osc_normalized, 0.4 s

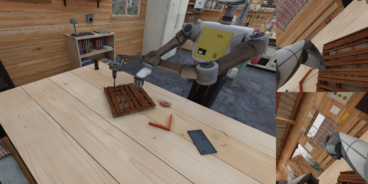R 729 -257 240, 0 98 22, 93 -8 36, 0, tips 25 83 120, 25 84 99, 6 43 74, -12 36 69. L 667 -102 131, 10 10 -99, -95 -28 -12, 0, tips 19 -46 122, 20 -56 123, 7 -47 74, -11 -45 66. Base. Camera 1104 475 605, -50 -65 -57, -83 55 9

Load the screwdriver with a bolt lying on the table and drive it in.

[0.000, -0.001, -0.007, 0.000, 0.000, 0.000, 0.99, 0.000, 0.000, 0.000, 0.000, 0.000, 0.000, 0.000, 0.000, 0.000, 0.000, 0.000, 0.000, 0.002, -0.001, -0.002, 0.000, 0.000, 0.000, 1.00, 0.000, 0.000, 0.000, 0.000, 0.000, 0.000, 0.000, 0.000, 0.000, 0.000, 0.000, 0.000, 0.000, 0.000, 0.000]
